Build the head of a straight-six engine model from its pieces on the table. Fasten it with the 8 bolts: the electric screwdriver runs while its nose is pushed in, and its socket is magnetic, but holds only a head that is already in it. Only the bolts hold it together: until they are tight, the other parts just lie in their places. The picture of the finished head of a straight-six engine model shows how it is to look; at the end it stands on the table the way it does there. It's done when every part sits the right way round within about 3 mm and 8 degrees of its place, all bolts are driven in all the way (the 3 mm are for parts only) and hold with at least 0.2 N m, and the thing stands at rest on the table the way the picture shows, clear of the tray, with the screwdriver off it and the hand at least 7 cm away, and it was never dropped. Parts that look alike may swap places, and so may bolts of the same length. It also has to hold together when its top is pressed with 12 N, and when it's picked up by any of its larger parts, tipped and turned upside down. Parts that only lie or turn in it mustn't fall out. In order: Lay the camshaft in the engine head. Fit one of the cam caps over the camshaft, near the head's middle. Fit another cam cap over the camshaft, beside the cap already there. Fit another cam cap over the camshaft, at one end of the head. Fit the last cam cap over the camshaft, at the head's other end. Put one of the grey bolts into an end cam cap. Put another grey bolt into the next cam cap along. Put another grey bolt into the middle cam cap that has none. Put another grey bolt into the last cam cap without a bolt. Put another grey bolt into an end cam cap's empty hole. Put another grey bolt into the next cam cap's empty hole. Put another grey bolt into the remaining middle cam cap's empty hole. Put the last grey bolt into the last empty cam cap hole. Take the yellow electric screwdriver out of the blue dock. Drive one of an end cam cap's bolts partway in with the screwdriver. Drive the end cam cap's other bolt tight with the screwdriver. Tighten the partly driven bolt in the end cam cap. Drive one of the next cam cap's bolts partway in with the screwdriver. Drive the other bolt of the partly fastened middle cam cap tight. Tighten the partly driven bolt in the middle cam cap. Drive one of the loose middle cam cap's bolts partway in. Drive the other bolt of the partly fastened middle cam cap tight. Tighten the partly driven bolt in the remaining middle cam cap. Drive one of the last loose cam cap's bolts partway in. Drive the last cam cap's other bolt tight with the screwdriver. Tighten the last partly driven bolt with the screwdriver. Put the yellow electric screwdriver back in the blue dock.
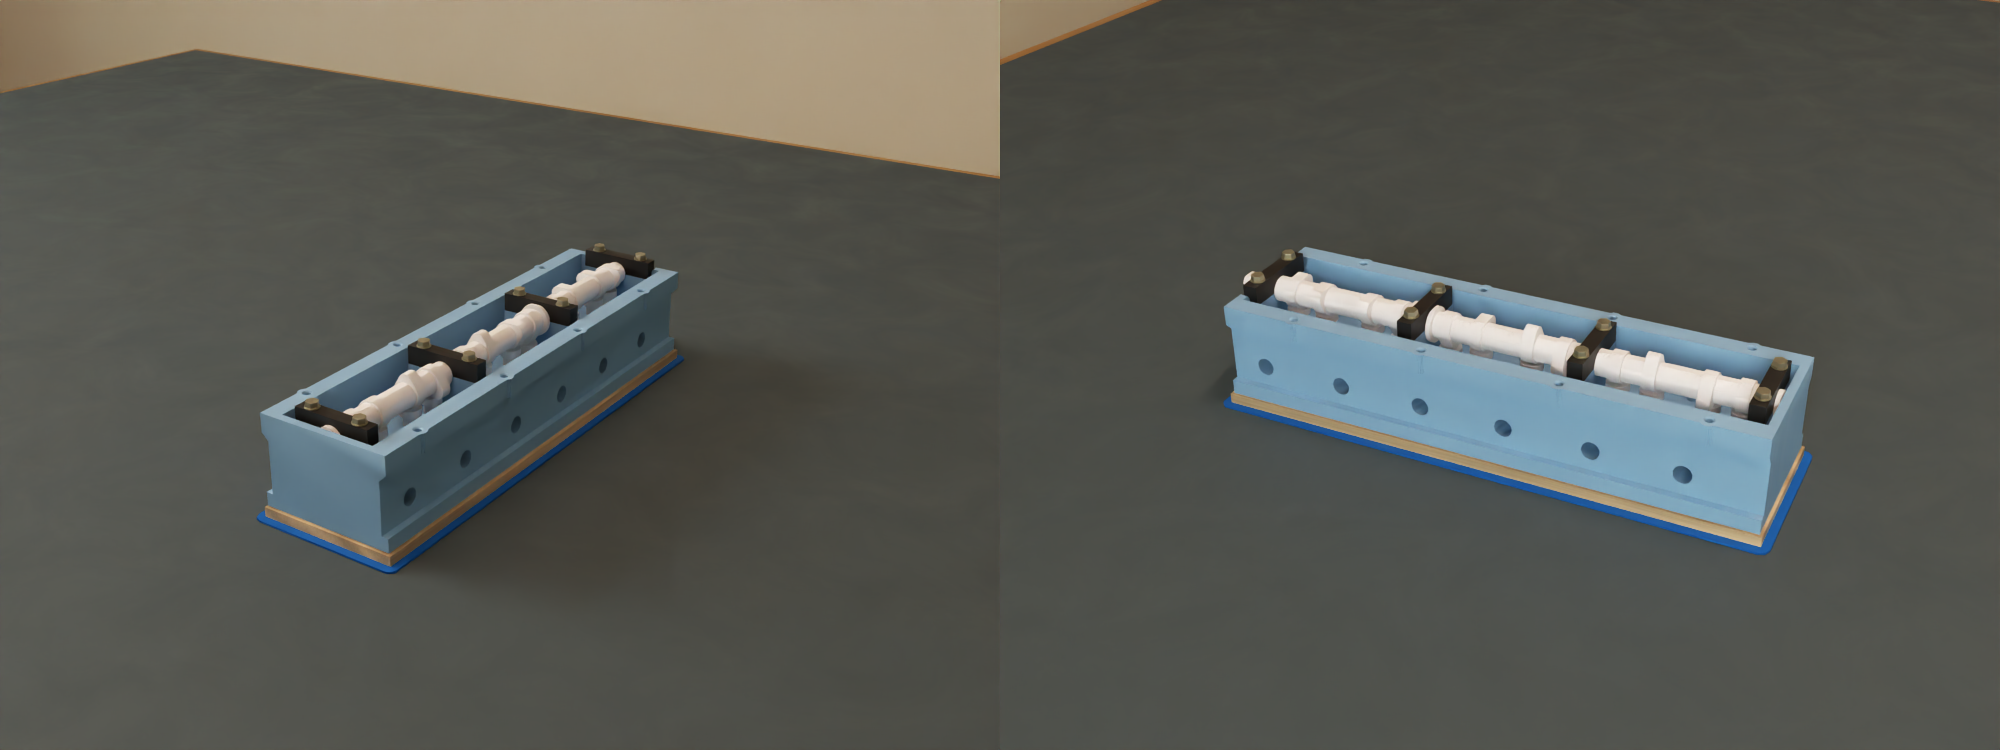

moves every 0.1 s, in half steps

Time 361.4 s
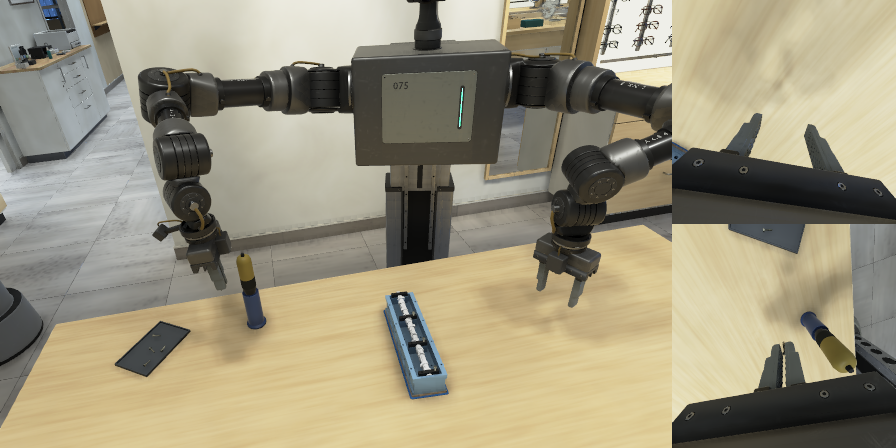C531 R430644430509599506491495599006e405557481 L608664430500600500559500420060e663571430

R606500512503500473500
R608502513502498475500e503512492
R607504514500498475500
R603506519500500475500
R600508523502500477500
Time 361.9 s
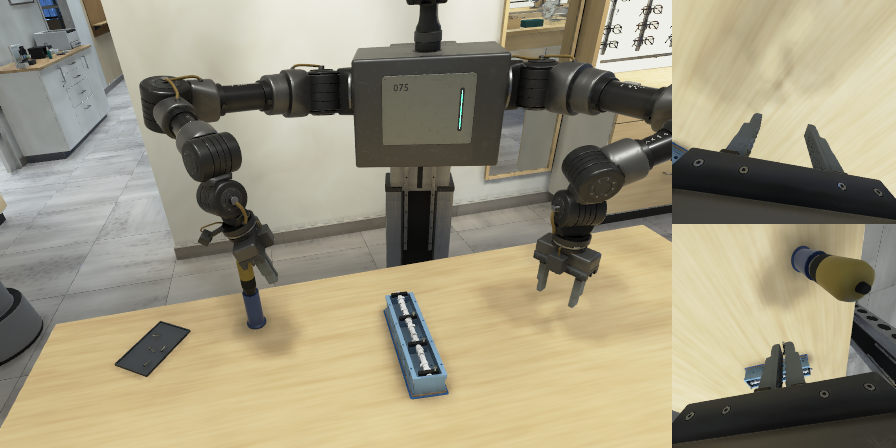C531 R459644434532594507489496599006e406561479 L608664430500600500559500420060e663571430

R600512523502500477500
R601514521501498479500
R601518521501498479500
R598520522500500481500
R596520523500500481500
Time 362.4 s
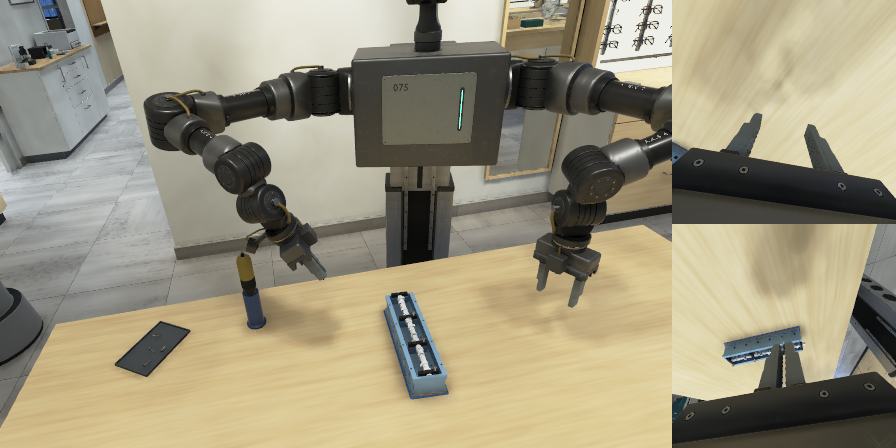C531 R485648439548587509487497599006e408569474 L608664430500600500559500420060e663571430

R595524525500500483500
R594526527499500485500e523540470
R593530531501500485500
R589532531501502485500
R587532531500502487500
